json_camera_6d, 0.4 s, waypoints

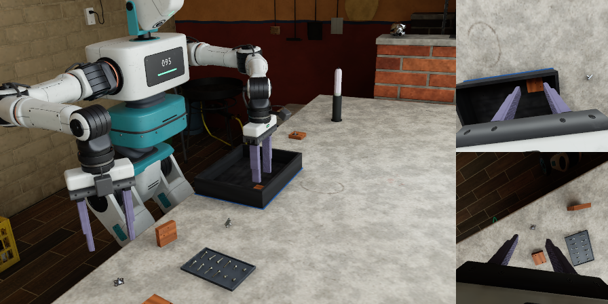R -248 183 947, 5 93 38, 91 -20 37, 74. L 101 63 1326, 6 93 37, -50 35 -79, 62. Base. Camera 637, -5 -93 -38
{"right": {"position": [-0.248, 0.183, 0.947], "rotation": [-0.421, -0.321, 0.849, 0.906, -0.203, 0.372], "gripper": 0.074}, "left": {"position": [0.101, 0.063, 1.326], "rotation": [0.865, 0.135, -0.482, -0.497, 0.353, -0.793], "gripper": 0.062}, "base": [0.000, 0.000, 0.000]}

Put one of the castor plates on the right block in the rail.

{"right": {"position": [-0.245, 0.242, 0.970], "rotation": [-0.421, -0.317, 0.850, 0.905, -0.206, 0.371], "gripper": 0.018}, "left": {"position": [0.120, 0.011, 1.371], "rotation": [0.861, 0.138, -0.490, -0.505, 0.351, -0.788], "gripper": 0.065}, "base": [0.000, 0.000, 0.000]}
